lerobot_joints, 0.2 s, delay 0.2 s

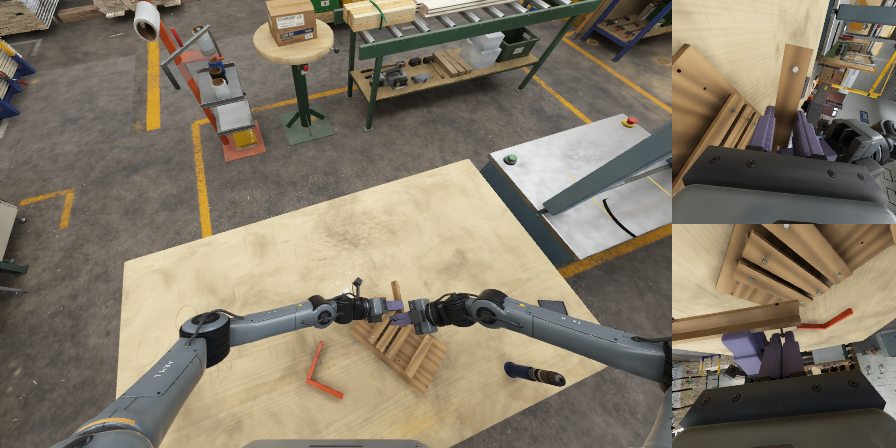R joints 50 66 -106 108 -24 12 21, 259 -193 132, -9 70 -71, -99 -13 0, 6. L joints 30 13 -92 76 -6 3 -60, 306 -208 110, 9 -91 -41, 3 -41 91, 28. Torso joints 577. Base. Head 0 64. Camera 222 0 929, 44 0 -90, 0 -100 0
{"right_j1.pos": 49.5, "right_j2.pos": 66.3, "right_j3.pos": -106.0, "right_j4.pos": 108.3, "right_j5.pos": -23.8, "right_j6.pos": 12.4, "right_j7.pos": 20.6, "right_grip.pos": 6, "left_j1.pos": 30.2, "left_j2.pos": 12.7, "left_j3.pos": -92.0, "left_j4.pos": 76.4, "left_j5.pos": -5.7, "left_j6.pos": 2.6, "left_j7.pos": -60.4, "left_grip.pos": 29, "t1.pos": 577.1, "forward.pos": 0.0, "left.pos": 0.0, "turn_left.pos": 0.0, "pan.pos": 0.1, "tilt.pos": 64.1}

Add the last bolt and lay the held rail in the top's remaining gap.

{"right_j1.pos": 49.3, "right_j2.pos": 66.5, "right_j3.pos": -106.1, "right_j4.pos": 107.3, "right_j5.pos": -23.7, "right_j6.pos": 13.4, "right_j7.pos": 19.9, "right_grip.pos": 0, "left_j1.pos": 30.3, "left_j2.pos": 12.7, "left_j3.pos": -92.0, "left_j4.pos": 76.4, "left_j5.pos": -5.7, "left_j6.pos": 2.6, "left_j7.pos": -60.4, "left_grip.pos": 0, "t1.pos": 577.2, "forward.pos": -0.1, "left.pos": 0.0, "turn_left.pos": 0.0, "pan.pos": 0.2, "tilt.pos": 64.1}
